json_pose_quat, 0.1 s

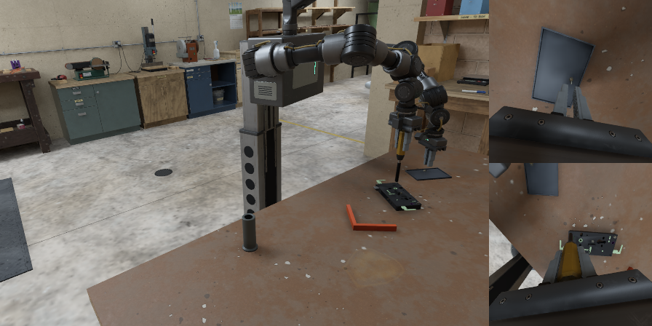R 564 -29 178, 1 2 -100, 87 -50 0, 28. L 625 199 42, 0 0 -100, -74 67 0, 12. Base. Camera 857 -1283 624, -60 70 -39, 77 63 -5
{"right": {"position": [0.564, -0.029, 0.178], "rotation": [0.008, -0.866, -0.500, -0.012], "gripper": 0.028}, "left": {"position": [0.625, 0.199, 0.042], "rotation": [0.002, 0.407, -0.914, 0.001], "gripper": 0.012}, "base": [0.000, 0.000, 0.000]}

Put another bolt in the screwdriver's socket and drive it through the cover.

{"right": {"position": [0.564, -0.029, 0.179], "rotation": [0.009, -0.866, -0.500, -0.010], "gripper": 0.000}, "left": {"position": [0.625, 0.199, 0.043]}}
